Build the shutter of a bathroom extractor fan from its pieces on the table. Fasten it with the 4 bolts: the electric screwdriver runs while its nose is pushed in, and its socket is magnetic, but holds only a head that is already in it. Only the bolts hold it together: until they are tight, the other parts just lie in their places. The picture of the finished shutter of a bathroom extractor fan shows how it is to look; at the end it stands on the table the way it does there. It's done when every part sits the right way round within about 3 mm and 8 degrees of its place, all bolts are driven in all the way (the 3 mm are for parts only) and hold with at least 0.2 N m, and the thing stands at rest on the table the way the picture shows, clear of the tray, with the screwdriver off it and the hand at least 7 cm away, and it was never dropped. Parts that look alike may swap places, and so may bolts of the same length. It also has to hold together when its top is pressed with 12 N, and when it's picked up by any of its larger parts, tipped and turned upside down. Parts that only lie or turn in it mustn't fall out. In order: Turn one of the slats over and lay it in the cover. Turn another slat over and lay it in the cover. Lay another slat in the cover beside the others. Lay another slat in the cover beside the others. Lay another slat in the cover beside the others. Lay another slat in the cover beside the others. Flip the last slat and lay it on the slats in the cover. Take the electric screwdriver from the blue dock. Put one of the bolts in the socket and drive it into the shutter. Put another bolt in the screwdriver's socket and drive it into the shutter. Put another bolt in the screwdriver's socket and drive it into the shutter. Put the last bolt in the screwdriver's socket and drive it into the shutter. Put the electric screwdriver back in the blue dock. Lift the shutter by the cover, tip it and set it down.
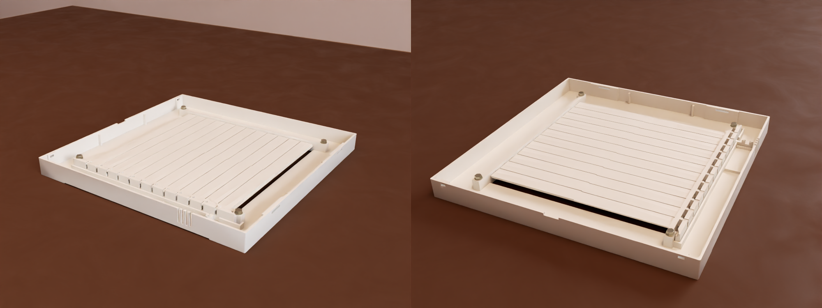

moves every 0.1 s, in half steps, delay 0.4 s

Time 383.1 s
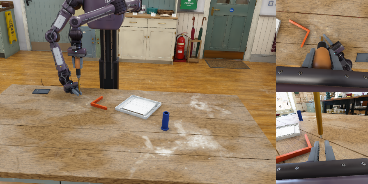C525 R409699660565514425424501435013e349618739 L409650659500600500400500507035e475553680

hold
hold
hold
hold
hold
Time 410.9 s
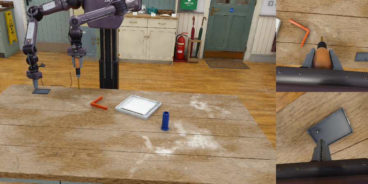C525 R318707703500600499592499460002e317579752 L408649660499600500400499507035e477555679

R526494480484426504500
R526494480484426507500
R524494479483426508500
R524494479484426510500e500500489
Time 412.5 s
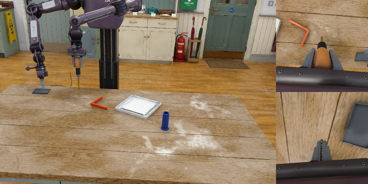C525 R339701683513594467471535589002e316576751 L408649660499600500400499507035e477555679

R526494478474434528500e504504484
R528494480474434528500
R534492480473436527500
R543494483469438525500
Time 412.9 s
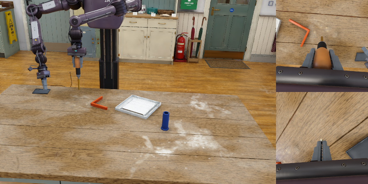C525 R344701679516590460425537554002e317577749 L408649660499600500400499507035e477555679

R557494484463440519500
R571496486457444511500
R589496491449452500500
R606498497446462488500
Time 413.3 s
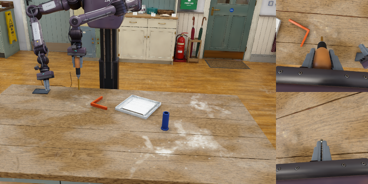C525 R350700674520585452403525503002e317578747 L408649660499600500400499507035e476555679

R613496501445472478500
R615494502446478471500
R609494500451482473500
R602494492458486477500
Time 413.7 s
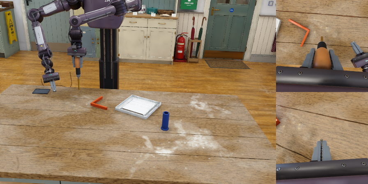C525 R366699670537569438410509457002e320585745 L408649660499600500400499507035e476555679

R588494478470492484500
R571498467482498490500
R554498461
R540498466
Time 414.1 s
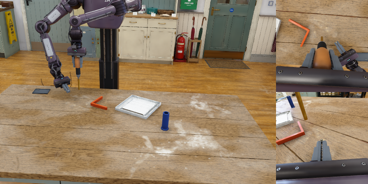C525 R390699669560532426422504438002e334605744 L408649660499600500400499507035e476555679

R520498480
R506500497500498500500
hold
hold
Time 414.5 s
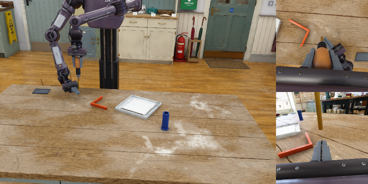C525 R407698663564514425424501435002e349617742 L408649660499600500400499507035e476555679

hold
hold
hold
hold
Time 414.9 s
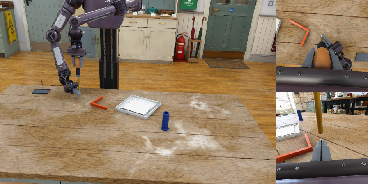C525 R409699660565515425424501434002e350618740 L408649660499600500400499507035e476555679

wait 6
L503500503
L504510501
L506516500
L506514500
L504508501
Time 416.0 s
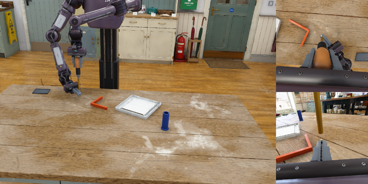C525 R409699660565515425424501434002e350618740 L408649660499600500400499507035e476555679

R503496503
hold
R501498501 L503496503
hold
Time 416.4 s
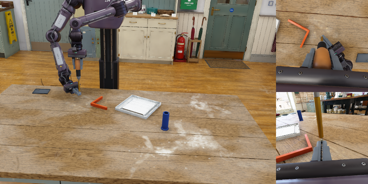C525 R409699660565515425424501434002e350618740 L409653659499600500400499507035e476557679

hold
hold
hold
hold
hold
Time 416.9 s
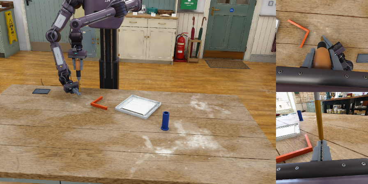C525 R409698660565515425424501434002e350618740 L409653659499600500400499507035e476557679

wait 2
L503498503
L503500503
L504500501
L503498503
L504498504
L501498504
L500500503
hold
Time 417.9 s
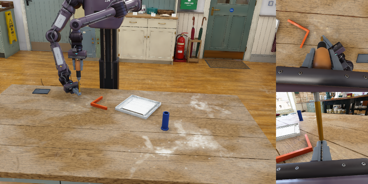C525 R409698660565515425424501434002e350618740 L409654659499600500400499507035e476558679

L501500501500500500500
hold
L504500501
L506502503
